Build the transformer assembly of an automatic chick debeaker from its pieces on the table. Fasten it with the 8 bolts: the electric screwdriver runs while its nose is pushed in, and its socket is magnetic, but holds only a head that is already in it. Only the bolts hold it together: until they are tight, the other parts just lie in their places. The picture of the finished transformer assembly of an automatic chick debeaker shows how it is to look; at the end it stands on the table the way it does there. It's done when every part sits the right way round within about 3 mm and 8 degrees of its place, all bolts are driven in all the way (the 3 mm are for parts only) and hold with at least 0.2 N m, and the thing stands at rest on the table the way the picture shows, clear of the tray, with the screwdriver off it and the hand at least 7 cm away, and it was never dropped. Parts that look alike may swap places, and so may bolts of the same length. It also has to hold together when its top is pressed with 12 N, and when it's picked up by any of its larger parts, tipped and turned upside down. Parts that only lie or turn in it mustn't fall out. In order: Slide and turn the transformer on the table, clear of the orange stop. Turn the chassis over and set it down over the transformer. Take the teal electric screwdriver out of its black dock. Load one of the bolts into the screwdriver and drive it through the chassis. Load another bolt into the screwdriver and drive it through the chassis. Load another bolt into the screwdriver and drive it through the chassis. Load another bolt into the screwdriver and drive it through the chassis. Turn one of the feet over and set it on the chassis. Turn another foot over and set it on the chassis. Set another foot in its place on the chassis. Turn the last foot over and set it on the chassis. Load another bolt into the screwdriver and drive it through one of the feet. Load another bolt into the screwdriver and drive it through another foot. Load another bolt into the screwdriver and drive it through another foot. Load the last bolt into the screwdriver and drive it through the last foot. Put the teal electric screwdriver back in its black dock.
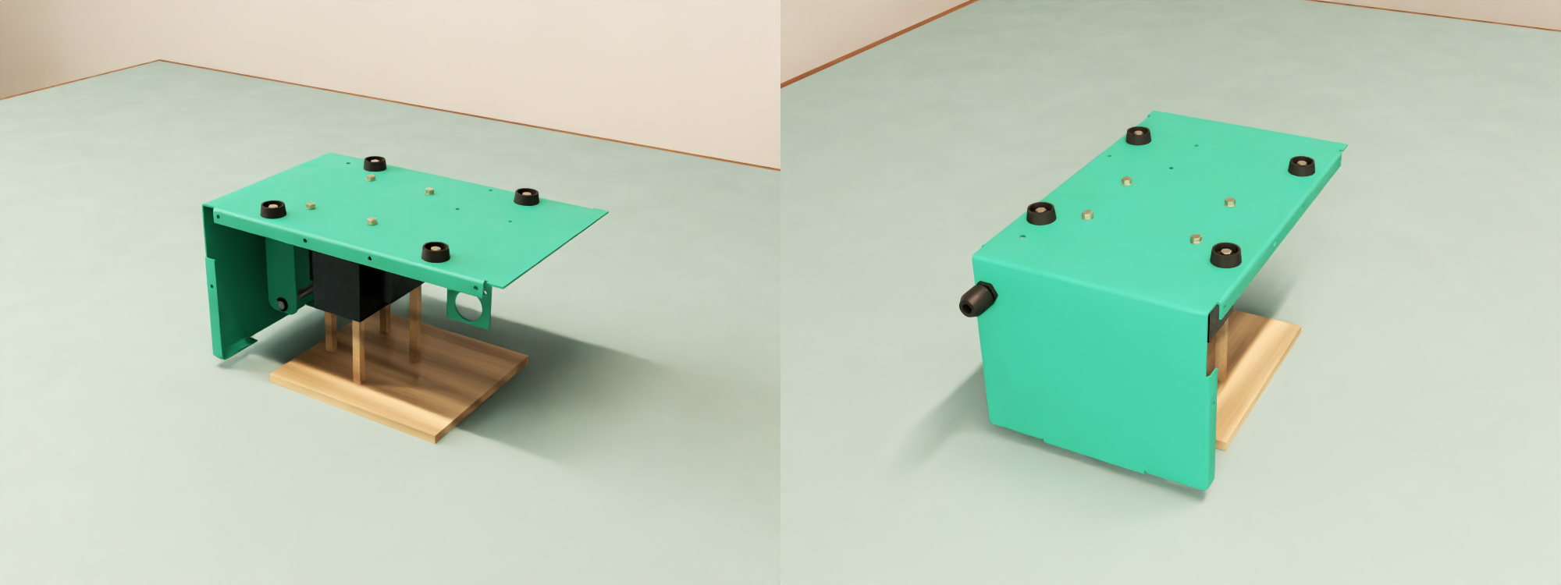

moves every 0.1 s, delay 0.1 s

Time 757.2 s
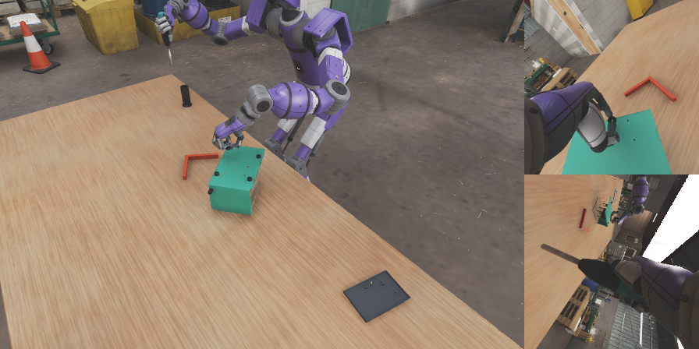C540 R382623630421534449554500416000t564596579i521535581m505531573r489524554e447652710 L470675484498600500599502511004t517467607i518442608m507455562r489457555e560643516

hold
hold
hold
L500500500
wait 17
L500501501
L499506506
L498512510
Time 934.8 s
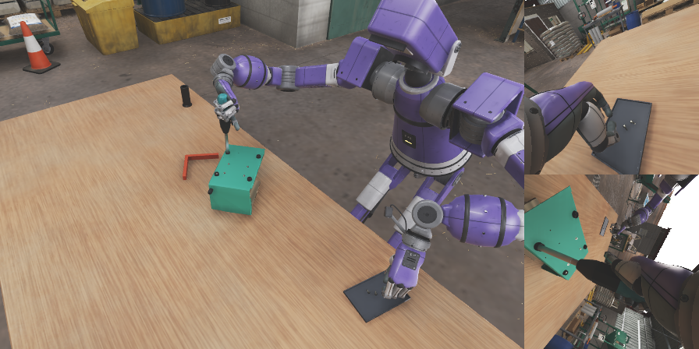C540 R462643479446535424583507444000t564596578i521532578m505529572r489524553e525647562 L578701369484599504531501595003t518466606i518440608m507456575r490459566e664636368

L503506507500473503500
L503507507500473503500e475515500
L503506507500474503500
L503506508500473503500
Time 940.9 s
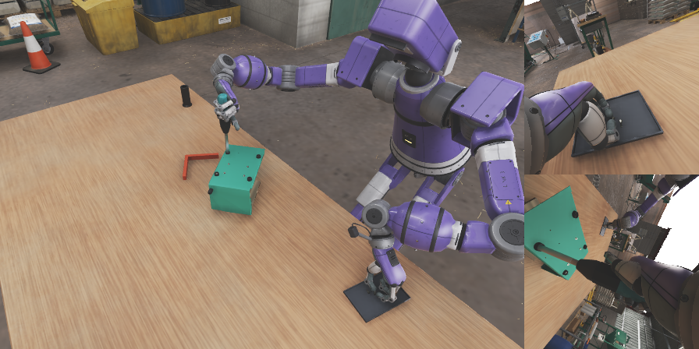C540 R462643479446535424583507444000t564596578i521532578m505529572r489524553e525646562 L575712371477596484444500583000t518464606i519443608m507456575r490459566e638653371

Lt499498500i500504500
hold
Lt500498500
Lt500497500
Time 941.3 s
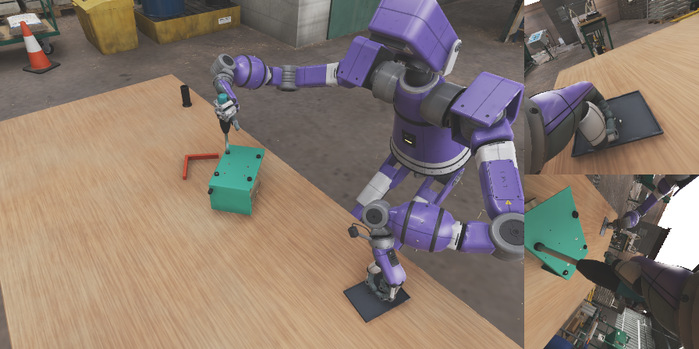C540 R462643479446535424583507444000t564596578i521532578m505529572r489524553e525646562 L575713371477596484444500583000t517462606i519448607m507456575r490459566e638653371

Lt500501500m500500499r500500499
hold
Lm500500498r500500498
hold
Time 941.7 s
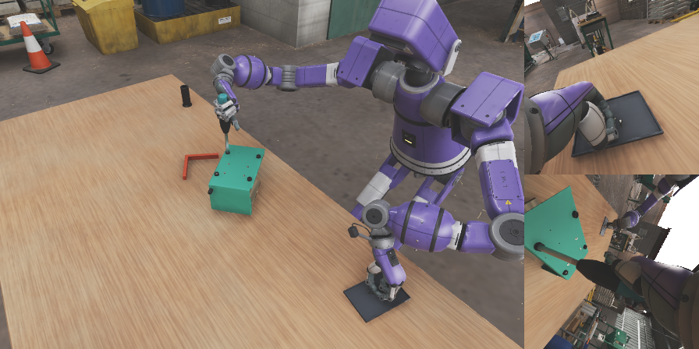C540 R462643479446535424583507444000t564596578i521532578m505529572r489524553e525646562 L575713371477596484444500583000t517462606i519448608m507456574r490459566e638653371

Lt500499500i500501500
L500500500t500498500i500502499m500500498r500500498
L500498500m500500497r500500497
L500496500
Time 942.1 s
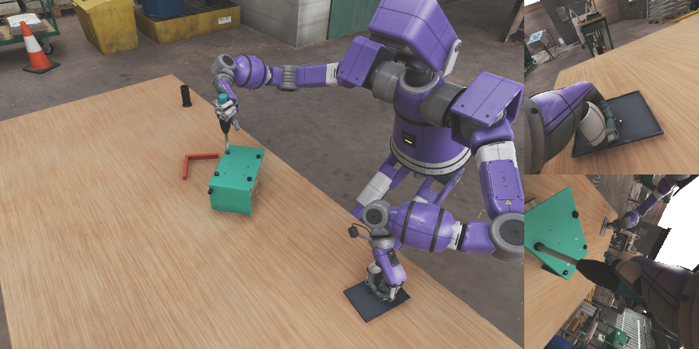C540 R462643479446535424583507444000t564596578i521532578m505529572r489524553e525646562 L575713371477596484444500583000t517462606i519448607m507456573r490459564e638653371

L500495500m500500498
L500494500m500500498r500499499
L500494500
Lt500498499
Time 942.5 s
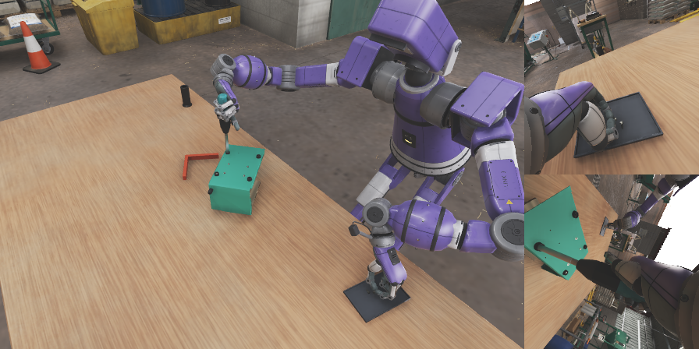C540 R462643479446535424583507444000t564596578i521532578m505529572r489524553e525646562 L575710371477596485444500583000t518462606i519449608m507456569r490459561e638653370

hold
hold
hold
hold
hold
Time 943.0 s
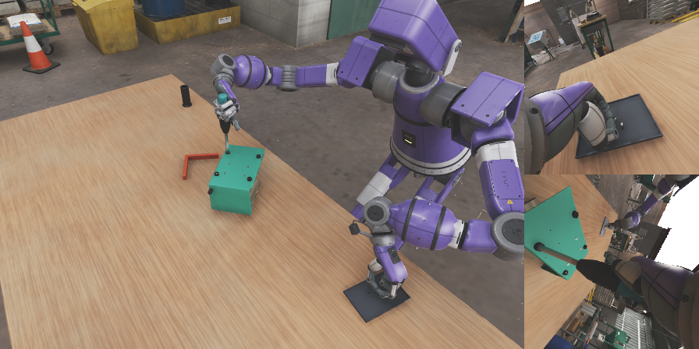C540 R462643479446535424583507444000t564596578i521532578m505529572r489524553e525646562 L575710371477596484444500583000t518462606i519449608m507456568r490458561e638653370

hold
hold
hold
hold
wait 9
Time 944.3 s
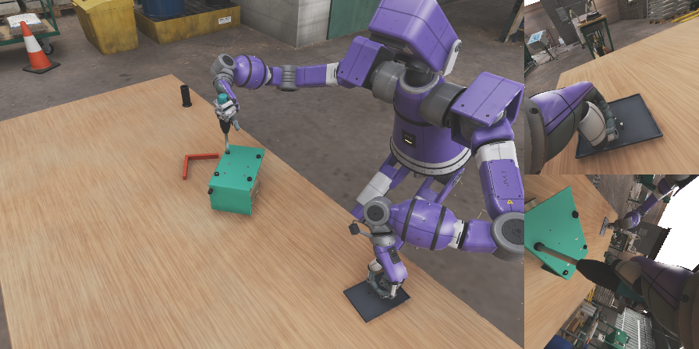C540 R462643479446535424583507444000t564596578i521532578m505529572r489524553e525646562 L575710371477596485444500583000t518462606i519449608m507456568r490458561e638653370

hold
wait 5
L500498500
R499495500 L500491501501503501500e502492496
R500490500 L498483502501506501500
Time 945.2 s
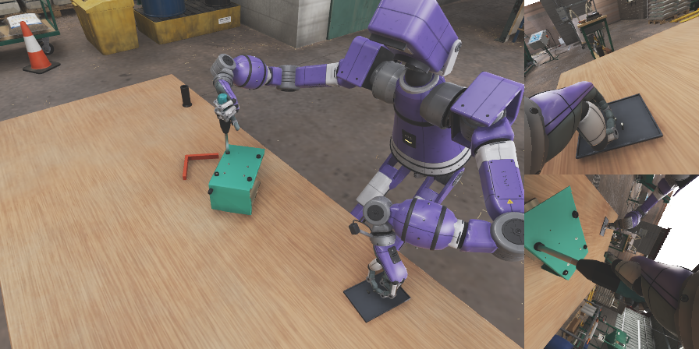C540 R462643479446535424583507444000t564596578i521532578m505529572r489524554e525646562 L575709371477596485444500583000t518462606i519449608m507456568r490458561e638652370

R500484500 L496482502500511502500
R500483499 L494486502500516503500
R501482497499500500500 L493491502501518504500
R502480494498500499500 L493492503501518504500
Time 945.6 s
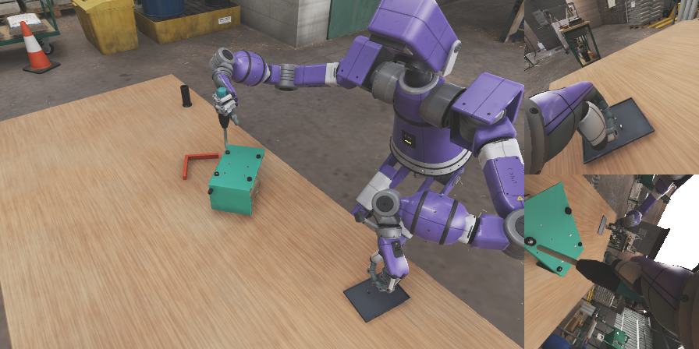C540 R461637478445534424583507444000t565596578i521532578m505529572r489524554e524645561 L572702372471595491461497592000t518462606i519449608m507456568r490458561e642648368

R503478490498500498500 L494492502501518503500
R504478487497500497500e494495493 L494493502501518503500
R504478486496500497500 L493493501501519504500e518486498
R503478486496500497500 L493493502501519504500
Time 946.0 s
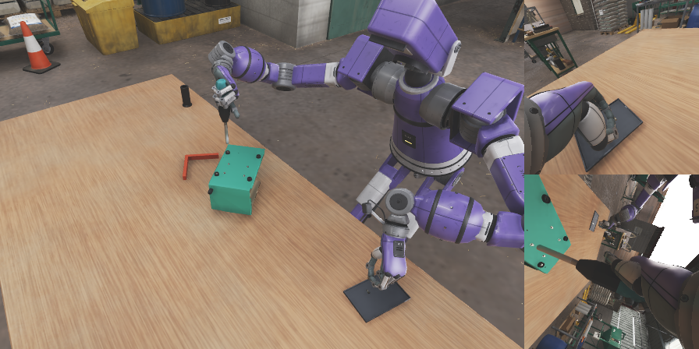C540 R463628473446532422583502444000t565596578i521532578m505529572r489524554e521643558 L569699374465594501489495599000t518462606i519449608m507456568r490458561e649644367

R504479485495500497500 L494492502501518504500
R505481485495501496500 L493492501501518504500
R505480484496501496500 L493492501501519504500
R505481483496500497500 L493493502501518503500
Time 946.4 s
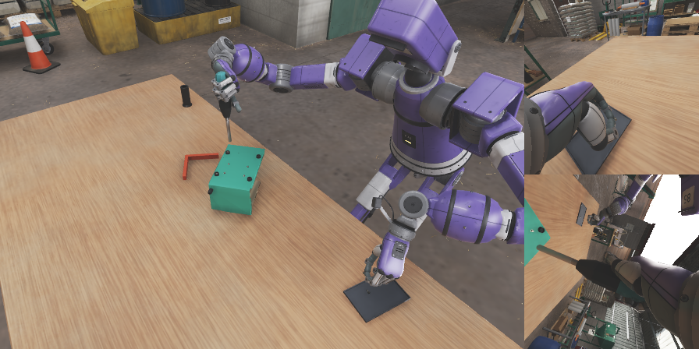C540 R464619467447529420582494443000t565596578i521532578m505529572r489524554e518643553 L566696375462592512517494598000t518462606i519449608m507456568r490458561e657639367

R505484481495500497500 L493493502501518503500
R505488479495500496500 L492493502501518504500
R506493477494500496500 L492492502501518504500
R506499475494501496500 L493492501501518504500
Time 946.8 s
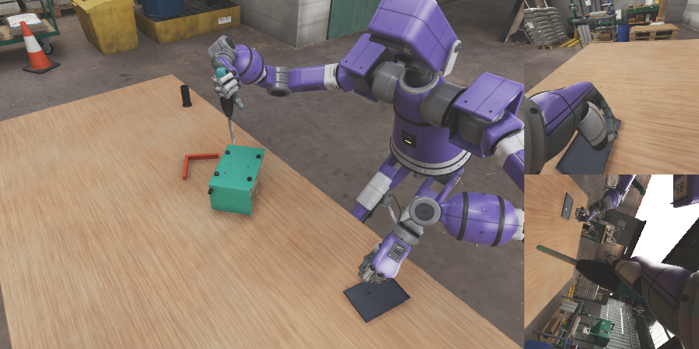C540 R466613458449525418582485444000t565596578i521532578m505529572r489524554e516643547 L562693377463590524544494590000t518462606i519449608m507456568r490458561e662635367

R506502475494501496500e500509490 L493493501501518504500
R507503474494500496500 L492493502501519504500
R507503475495500496500 L492493503501519503500
R506503476495501496500 L493493502501518503500
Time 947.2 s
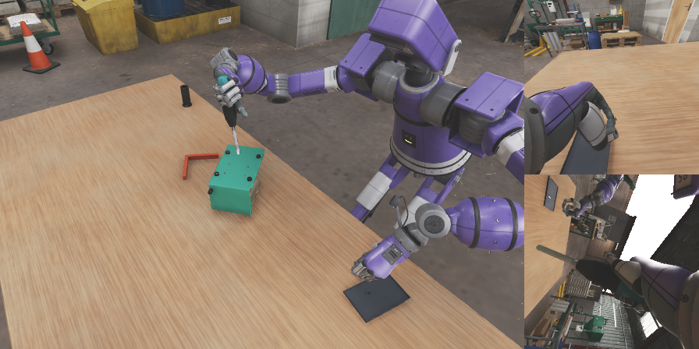C540 R469614446450520416580475446000t565596578i521532578m505529572r489524554e515647542 L559689378467588535567496574000t518461606i519449608m507456568r490458561e665633367

R506503475494501496500 L492492502501518504500
R506503474494500496500 L490491503502518504500
R506503474495500496500 L482489507505515506500e485496496
R506503475495500496500 L473486511509512508500
